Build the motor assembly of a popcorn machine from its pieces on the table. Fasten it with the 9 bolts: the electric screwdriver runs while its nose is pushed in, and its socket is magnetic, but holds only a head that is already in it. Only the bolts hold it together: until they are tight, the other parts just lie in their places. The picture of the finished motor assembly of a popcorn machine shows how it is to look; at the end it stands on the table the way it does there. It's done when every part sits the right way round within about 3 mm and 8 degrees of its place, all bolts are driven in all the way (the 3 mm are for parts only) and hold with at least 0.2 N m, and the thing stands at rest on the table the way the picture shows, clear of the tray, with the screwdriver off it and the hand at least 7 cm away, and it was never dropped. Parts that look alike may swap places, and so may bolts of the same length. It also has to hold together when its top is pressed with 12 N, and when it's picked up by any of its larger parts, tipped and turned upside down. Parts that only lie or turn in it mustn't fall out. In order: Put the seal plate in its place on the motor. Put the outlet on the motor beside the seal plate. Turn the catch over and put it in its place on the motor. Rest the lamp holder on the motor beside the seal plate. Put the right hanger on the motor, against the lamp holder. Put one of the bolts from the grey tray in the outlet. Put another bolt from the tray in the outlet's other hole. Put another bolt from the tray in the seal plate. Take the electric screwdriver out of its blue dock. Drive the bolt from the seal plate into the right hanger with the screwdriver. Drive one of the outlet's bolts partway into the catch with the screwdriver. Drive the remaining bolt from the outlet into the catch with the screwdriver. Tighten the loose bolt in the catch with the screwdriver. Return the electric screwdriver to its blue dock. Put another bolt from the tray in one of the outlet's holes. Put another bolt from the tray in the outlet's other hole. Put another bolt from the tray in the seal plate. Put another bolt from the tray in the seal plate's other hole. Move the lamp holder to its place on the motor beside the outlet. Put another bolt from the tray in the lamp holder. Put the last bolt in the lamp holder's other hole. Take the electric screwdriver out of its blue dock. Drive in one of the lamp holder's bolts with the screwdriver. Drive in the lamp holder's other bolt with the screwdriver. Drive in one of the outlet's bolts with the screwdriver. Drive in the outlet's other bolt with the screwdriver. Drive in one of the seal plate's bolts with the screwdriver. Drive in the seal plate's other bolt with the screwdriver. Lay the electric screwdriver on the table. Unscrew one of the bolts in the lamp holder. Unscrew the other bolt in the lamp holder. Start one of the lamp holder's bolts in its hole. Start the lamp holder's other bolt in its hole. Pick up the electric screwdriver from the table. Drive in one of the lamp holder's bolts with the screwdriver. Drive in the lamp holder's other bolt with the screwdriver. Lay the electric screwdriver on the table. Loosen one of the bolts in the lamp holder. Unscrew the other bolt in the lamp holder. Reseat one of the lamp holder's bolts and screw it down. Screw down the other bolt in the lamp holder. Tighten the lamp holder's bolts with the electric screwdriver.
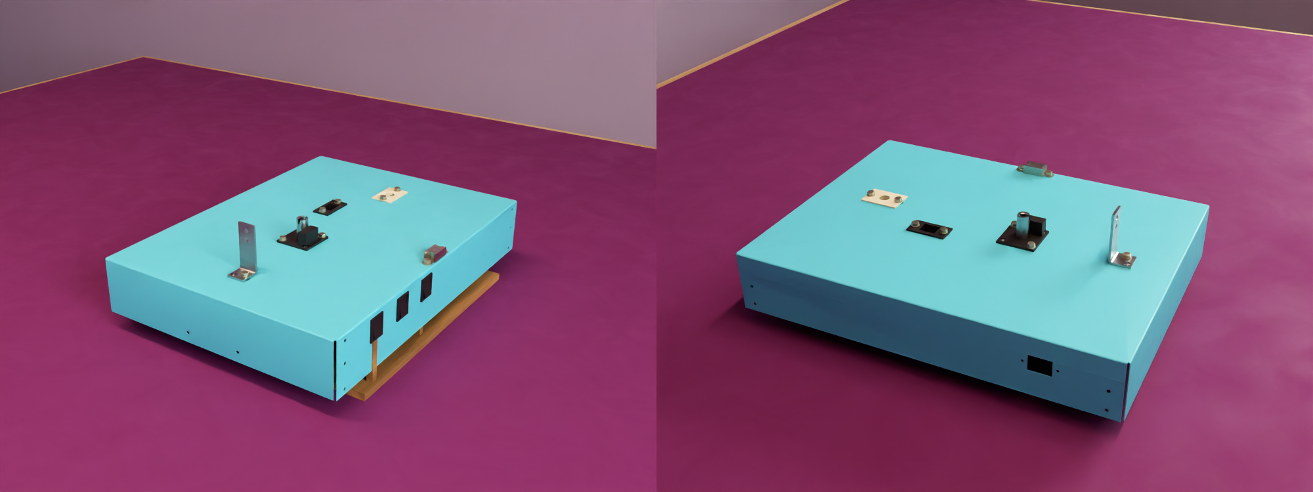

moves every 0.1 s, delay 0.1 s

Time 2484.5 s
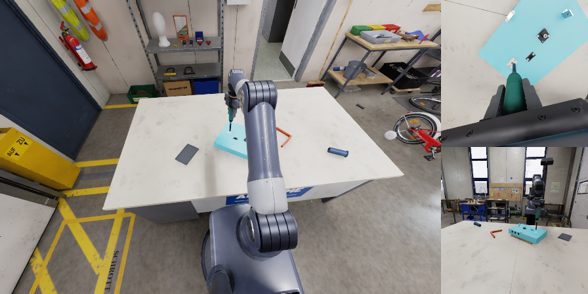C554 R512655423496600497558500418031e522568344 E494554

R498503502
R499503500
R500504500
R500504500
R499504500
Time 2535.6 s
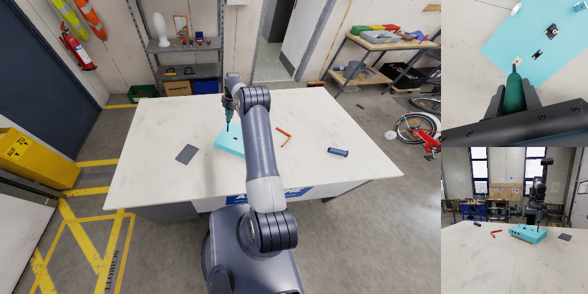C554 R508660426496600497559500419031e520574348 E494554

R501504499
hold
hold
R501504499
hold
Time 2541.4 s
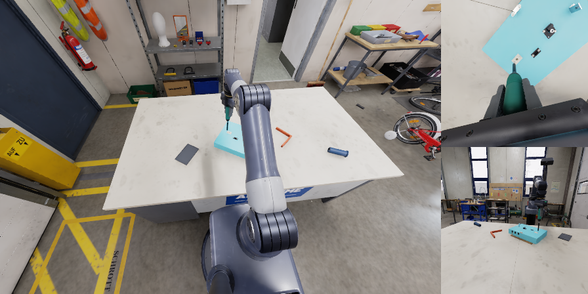C554 R506654426497600497559499419031e519572346 E494554

hold
hold
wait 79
R501495499
R501484499
R504476497500502501500
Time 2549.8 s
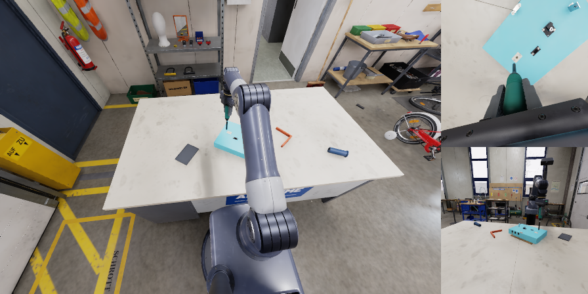C554 R509650424497600497559499419031e523569344 E494554

R511478494499508504500
R518487492497515506500
R524496490496520508500
R527503488495523510500
R529505488495525510500
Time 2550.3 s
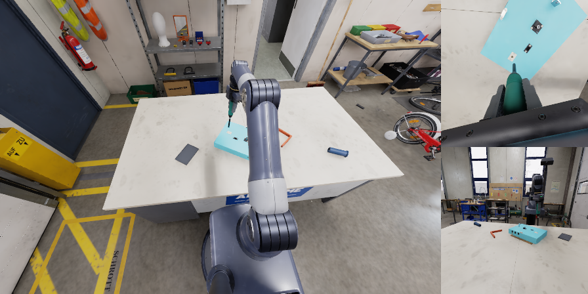C554 R514646422485599495536500407031e528565343 E494554

R527505489495525510500
R525505489495525509500
R524505489494525509500
R524506491494524510500
R524506492494524510500
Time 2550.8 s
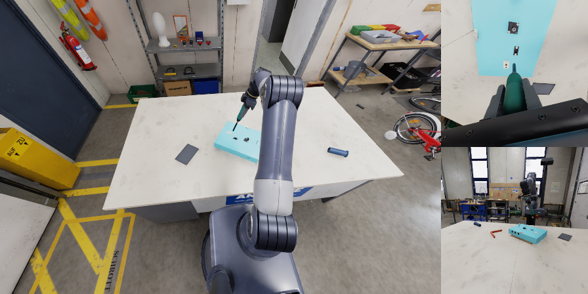C554 R527649417467594496494494400031e538562340 E494554

R523505492494524509500
R522504493494524509500
R520504494494524510500
R520504494493524510500
R521503494493524510500
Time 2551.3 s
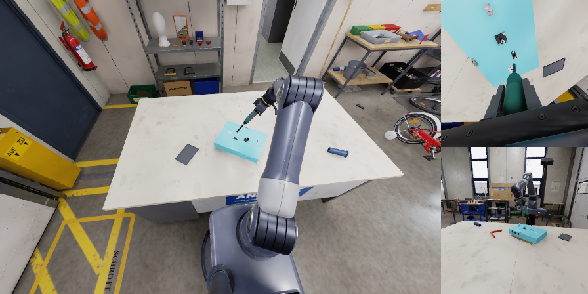C554 R539652414450587505452477415031e549562338 E494554

R521503494493524511500
R521503493492524511500
R520504492492524511500
R518504492493523511500
R519504493492523511500
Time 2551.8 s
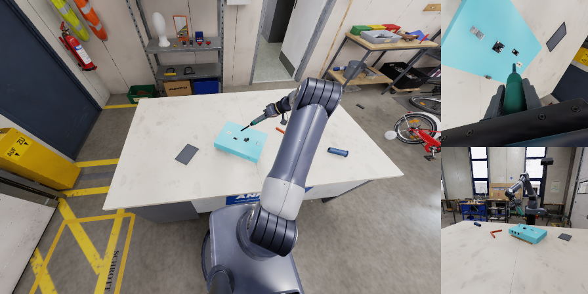C554 R553657407438576521426452453031e562563330 E494554

R521503493492523511500
R521504494492523512500
R520504494492523512500
R519504494492523512500
R519503495492522512500
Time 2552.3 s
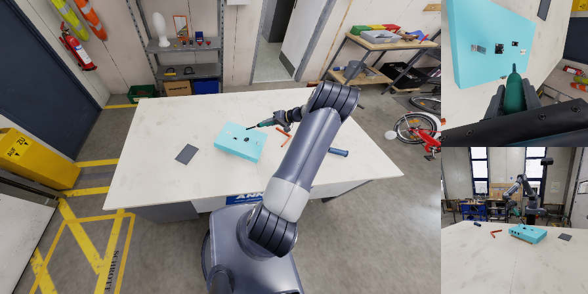C554 R564660404436566538427431497031e570564326 E494554

R520503495492522513500
R521504495493522513500
R520505494493522513500
R520506495492522514500
R521507495492522514500
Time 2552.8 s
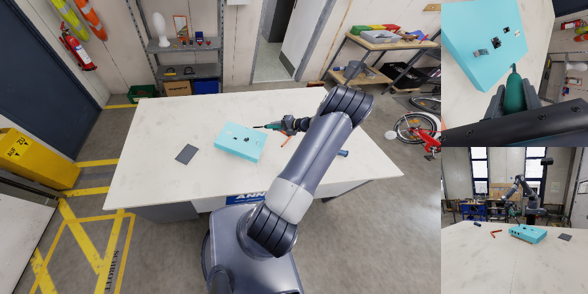C554 R574662402439559554450419531031e576565324 E494554

R521506495493522514500
R521506494494521514500
R522506495494521515500
R523507495493522515500
R523505494494521515500
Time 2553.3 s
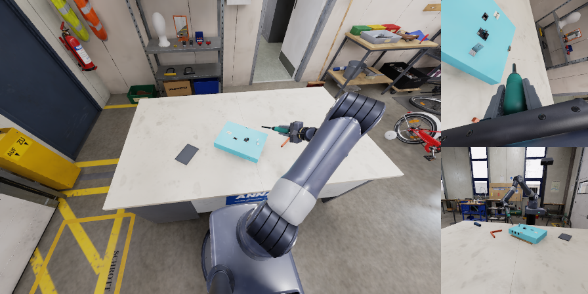C554 R586666400450552569492417556031e582568321 E494554

R523505493495521515500
R524506493495521516500
R524506494495521516500
R524506493495521516500
R525507491496521516500
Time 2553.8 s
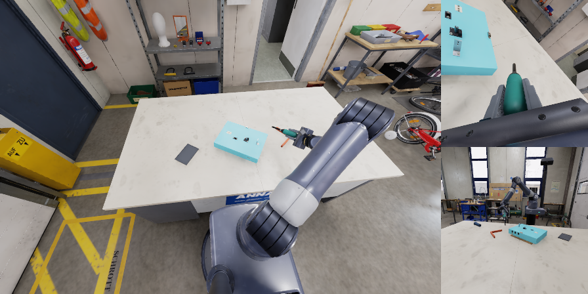C554 R600670397466548581540429558031e587570318 E494554

R527507491497521516500
R528508491497521516500
R527509491498522517500
R527509491499522517500
R528510490499521516500
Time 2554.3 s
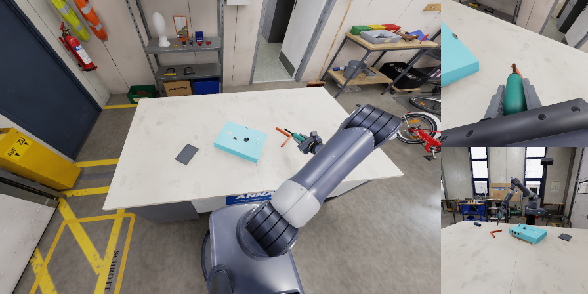C554 R615675393486546588580452537031e592574315 E494554

R529510490499521516500
R530512489500521517500
R531513488502521516500
R533513487502522516500
R531514488502520515500
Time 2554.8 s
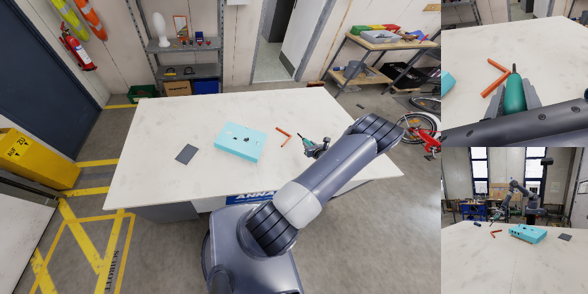C554 R633683386510545589599485497031e599581312 E494554

R524516491502516511500
R515518494502511507500
R506518497
R501514499501501501500
R499507499
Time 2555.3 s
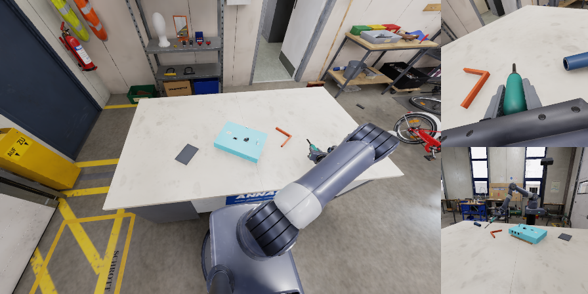C553 R643692383522546586597501475031e602588313 E494554

hold
hold
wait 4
R499499500
R499501500
R499503500
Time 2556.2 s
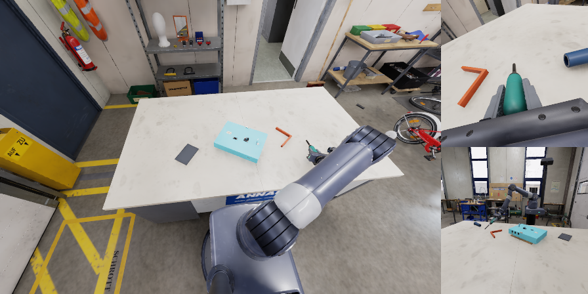C553 R643694383521546586597501475031e603590313 E494554

R500503500
R500503500
R499502499
R499501499
R499501499
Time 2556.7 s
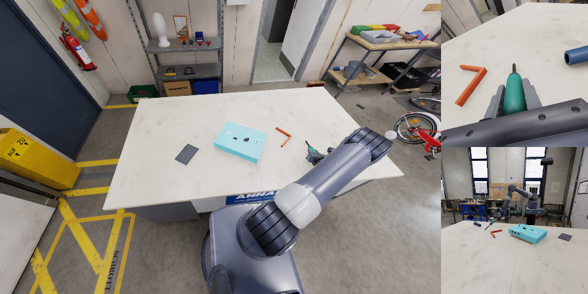C553 R643697383521546586597501475031e603592313 E494554

hold
R500500500
R500501500
R499499499
R499498499
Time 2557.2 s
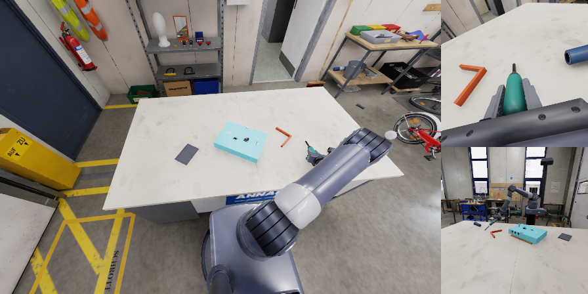C553 R643698384521545587597501475031e604593313 E494554

hold
hold
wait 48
R499499500500500500508
hold
hold
